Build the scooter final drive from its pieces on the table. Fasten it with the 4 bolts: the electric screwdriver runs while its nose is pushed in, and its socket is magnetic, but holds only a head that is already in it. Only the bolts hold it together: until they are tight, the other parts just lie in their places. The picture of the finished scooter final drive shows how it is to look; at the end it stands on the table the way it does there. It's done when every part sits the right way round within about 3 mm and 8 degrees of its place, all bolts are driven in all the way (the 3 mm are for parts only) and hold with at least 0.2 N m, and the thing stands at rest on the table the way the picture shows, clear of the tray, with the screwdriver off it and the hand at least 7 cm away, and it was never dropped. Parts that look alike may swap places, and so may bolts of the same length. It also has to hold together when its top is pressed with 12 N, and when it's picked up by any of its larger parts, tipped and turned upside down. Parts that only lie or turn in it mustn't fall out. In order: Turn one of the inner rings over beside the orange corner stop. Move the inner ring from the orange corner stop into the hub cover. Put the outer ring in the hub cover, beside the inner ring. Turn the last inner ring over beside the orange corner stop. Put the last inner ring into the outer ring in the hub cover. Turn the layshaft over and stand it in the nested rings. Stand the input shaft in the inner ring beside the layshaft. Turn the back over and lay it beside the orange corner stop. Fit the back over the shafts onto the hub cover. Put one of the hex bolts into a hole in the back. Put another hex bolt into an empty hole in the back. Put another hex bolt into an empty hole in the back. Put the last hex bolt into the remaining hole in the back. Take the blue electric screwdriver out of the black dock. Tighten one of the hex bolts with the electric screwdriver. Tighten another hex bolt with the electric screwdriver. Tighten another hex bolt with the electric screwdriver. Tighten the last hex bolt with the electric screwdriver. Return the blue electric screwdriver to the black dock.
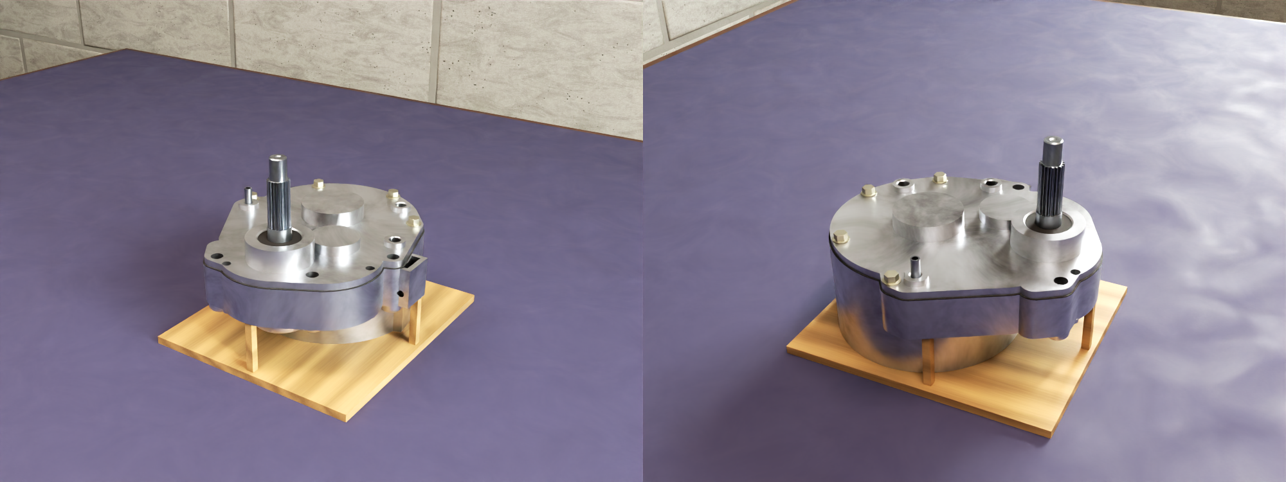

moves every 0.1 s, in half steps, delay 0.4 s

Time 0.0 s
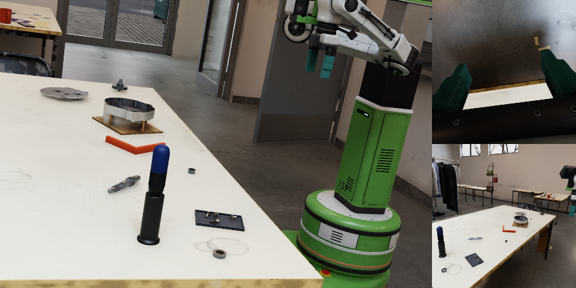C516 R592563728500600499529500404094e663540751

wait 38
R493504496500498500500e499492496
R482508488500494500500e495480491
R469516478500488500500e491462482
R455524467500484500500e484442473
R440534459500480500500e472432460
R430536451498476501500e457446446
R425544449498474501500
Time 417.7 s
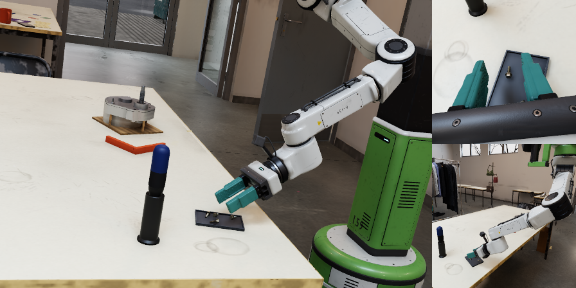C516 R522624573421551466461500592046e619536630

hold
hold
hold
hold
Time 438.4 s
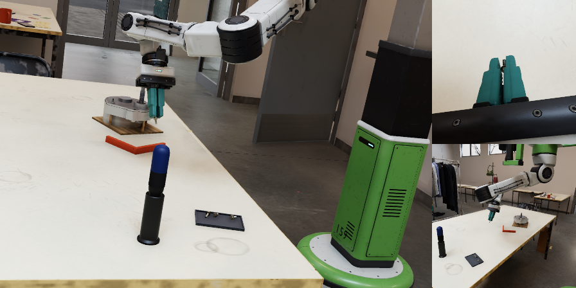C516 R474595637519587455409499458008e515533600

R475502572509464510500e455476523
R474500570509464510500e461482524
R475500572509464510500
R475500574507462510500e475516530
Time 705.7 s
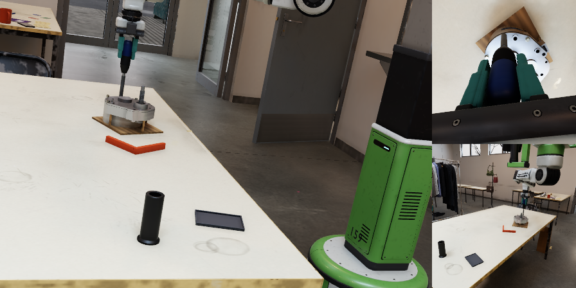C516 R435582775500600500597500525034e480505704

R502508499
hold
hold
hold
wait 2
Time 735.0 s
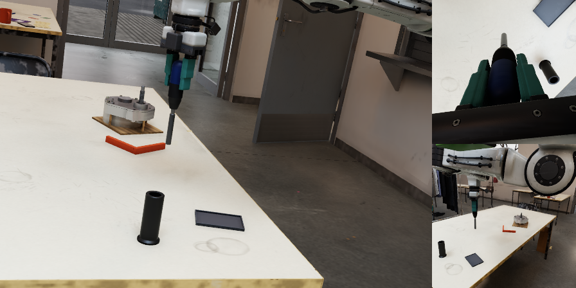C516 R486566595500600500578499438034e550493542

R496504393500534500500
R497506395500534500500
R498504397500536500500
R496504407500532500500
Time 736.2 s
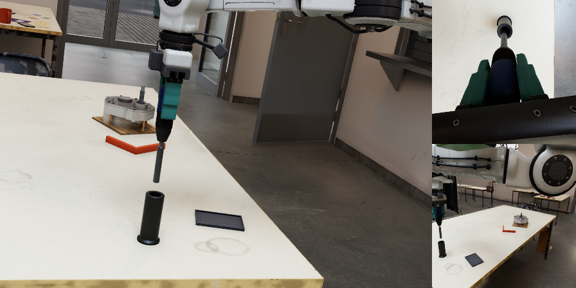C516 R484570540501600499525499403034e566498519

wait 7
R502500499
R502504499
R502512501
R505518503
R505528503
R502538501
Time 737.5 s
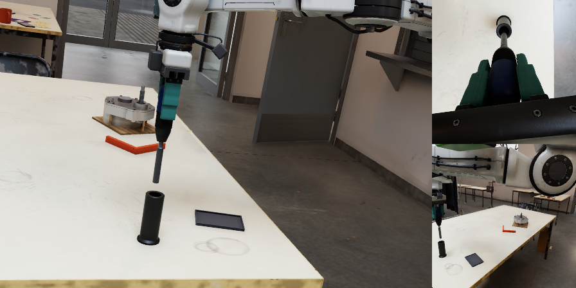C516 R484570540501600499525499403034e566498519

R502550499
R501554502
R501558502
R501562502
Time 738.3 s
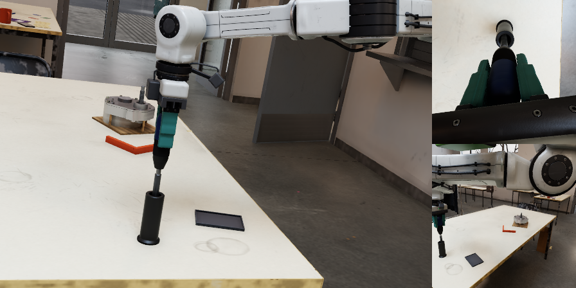C516 R485586540501600499525499403034e565507520

R500508500
R500502500
hold
hold
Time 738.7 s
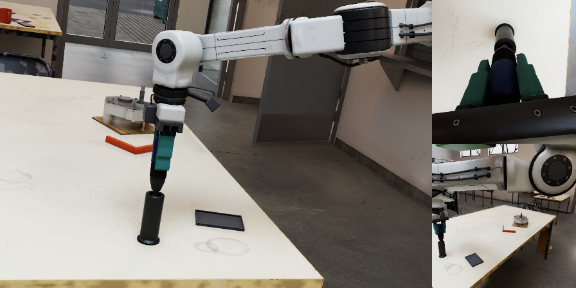C516 R485597540501600499525499403034e565513522

hold
hold
R500500500
R500502500
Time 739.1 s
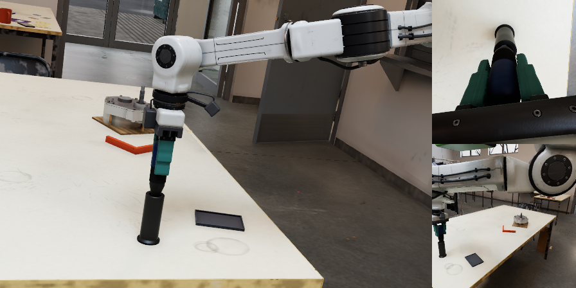C516 R485599540501600499525499403034e564514522

R500504500
R500504500
R500504500
R501502502
R501504502
R499504502
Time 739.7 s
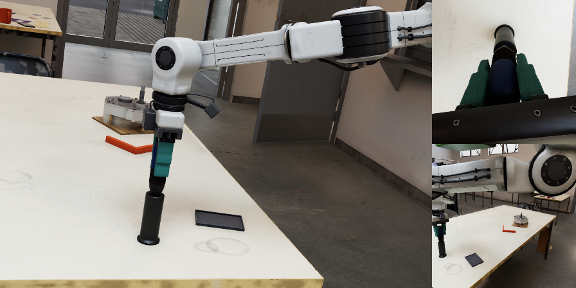C516 R485600540501600499525499403034e564515522

R499506502
R500498500500500500500
R501498502
hold
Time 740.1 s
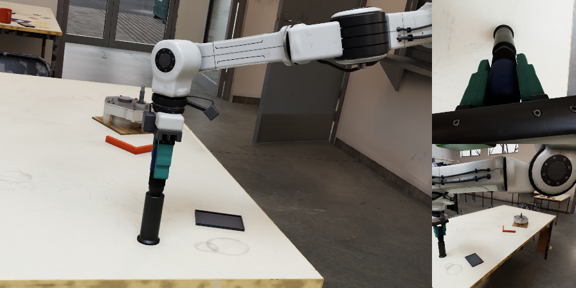C516 R485601540501600499525499403034e564515522

hold
hold
hold
hold
R501500504502500501522
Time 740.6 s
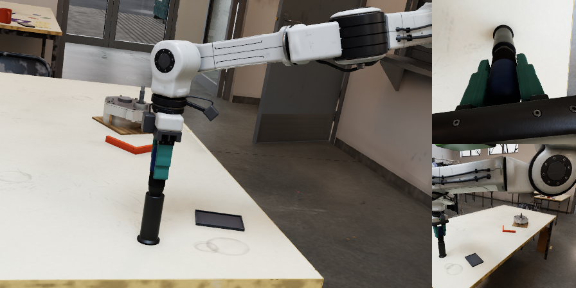C516 R485601540501600498525498403034e564515523

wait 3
R500498500
hold
R500496500
R500488500
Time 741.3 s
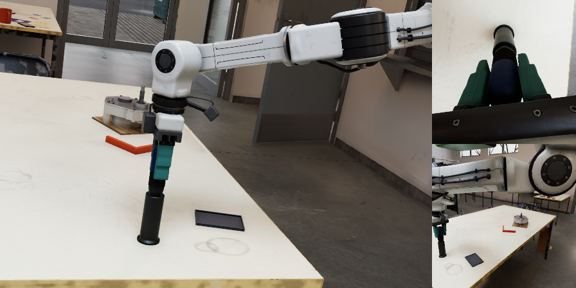C516 R485601540500600499525499403042e564515522

R500474500
R500456500
R499440498
R499426498
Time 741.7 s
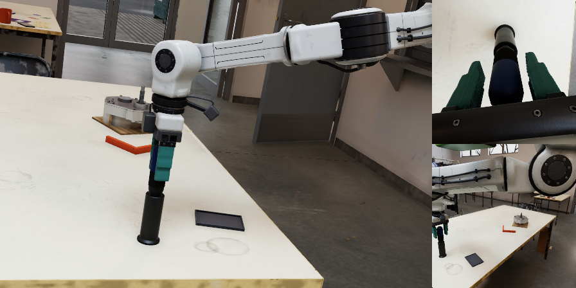C516 R485601540500600499525499403056e564515522

R501420498500500500538
R500420500
R498430501
R498446501
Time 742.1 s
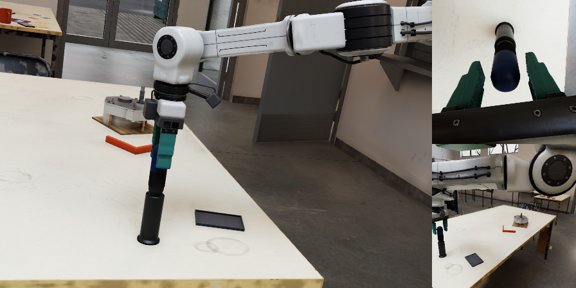C516 R484592540500600499525499403056e565510521

R500466500
R500484500
hold
hold
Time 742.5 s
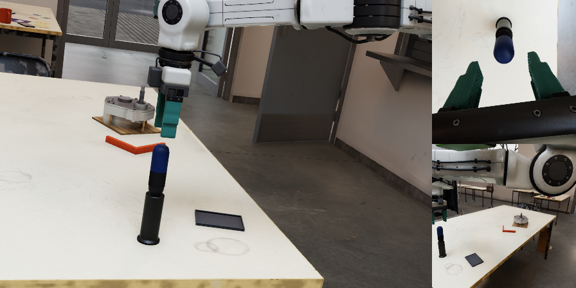C516 R484577540500600499525499403066e566501519

hold
hold
hold
hold
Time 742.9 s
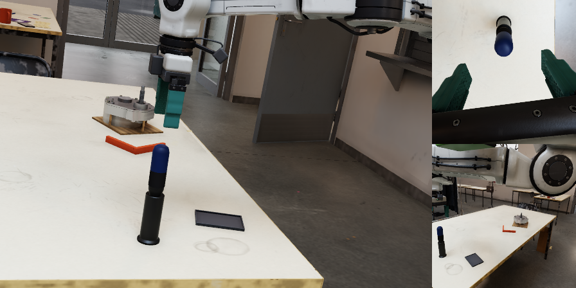C516 R484572540500600499525499403094e566498519

hold
hold
hold
hold
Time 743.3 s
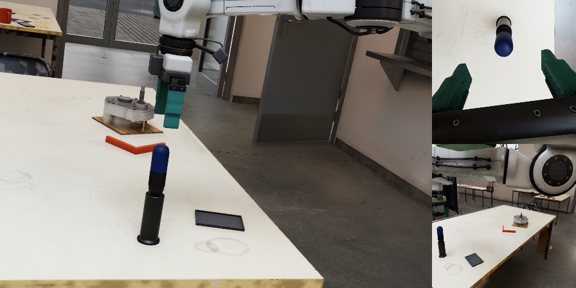C516 R484572540500600499525499403094e566499519

hold
hold
hold
hold
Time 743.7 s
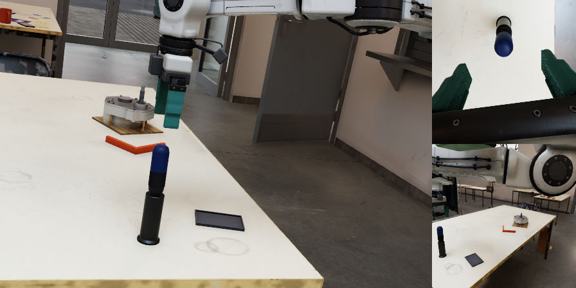C516 R484572540500600499525499403094e566499519

done
